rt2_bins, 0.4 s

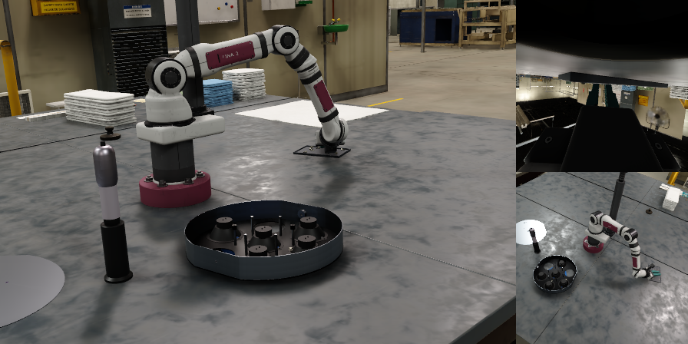R -29 568 19, -69 61 -38, -66 -75 0, 11. Camera 1169 -741 435, -73 63 -27, 66 75 -5

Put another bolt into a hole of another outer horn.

0 128 128 126 128 128 128 221
